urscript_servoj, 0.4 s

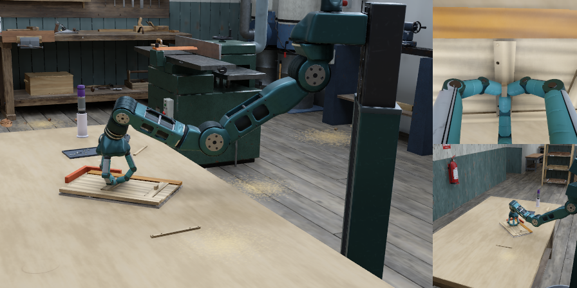R joints -18 50 67 -31 -93 -132, 630 130 22, -5 2 -100, -79 61 5, 9, tips 0 -14 136, 11 6 136, -10 6 136. Torso joints 492. Base. Camera 102 1718 593, 14 -96 -26, -99 -15 3
servoj([-0.3227, 0.8640, 1.1636, -0.5349, -1.6275, -2.3102])
rq_move(240)
set_thumb([0.000, -0.014, 0.136])
set_index([0.011, 0.006, 0.136])
set_middle([-0.010, 0.006, 0.136])
set_torso([0.492])
set_base([0.000, 0.000, 0.0000])

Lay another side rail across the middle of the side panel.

servoj([-0.3166, 0.8550, 1.1717, -0.5324, -1.6225, -2.3131])
rq_move(247)
set_thumb([0.000, -0.011, 0.134])
set_index([0.009, 0.003, 0.133])
set_middle([-0.010, 0.006, 0.135])
